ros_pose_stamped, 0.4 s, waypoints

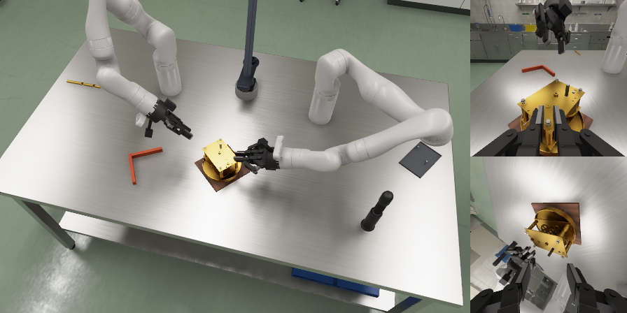R 396 -126 178, 2 76 -65, -75 -42 -51, 51. L 414 80 118, 0 -96 -28, -100 0 0, 13. Camera 1139 258 1235, -54 -15 -83, -25 97 -1
right_pose: {position: {x: 0.3963, y: -0.1260, z: 0.1778}, orientation: {x: -0.828, y: 0.376, z: 0.163, w: 0.383}}
right_gripper: {position: 0.0505}
left_pose: {position: {x: 0.4140, y: 0.0796, z: 0.1177}, orientation: {x: 0.567, y: -0.566, z: 0.422, w: 0.425}}
left_gripper: {position: 0.0130}

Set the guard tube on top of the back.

right_pose: {position: {x: 0.3609, y: -0.2021, z: 0.1722}, orientation: {x: -0.901, y: 0.240, z: 0.089, w: 0.352}}
left_pose: {position: {x: 0.4140, y: 0.0798, z: 0.1441}, orientation: {x: 0.567, y: -0.566, z: 0.422, w: 0.425}}
